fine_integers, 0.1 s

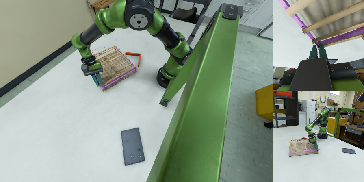R 353 290 70, -30 28 -91, -62 -78 -4, 11. Camera 12 444 528, 23 -41 -88, -87 -49 0
35326,28973,6961,-27527,9493,5679,1113

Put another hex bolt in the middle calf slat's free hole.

33815,29546,8628,-27236,9803,6827,1113
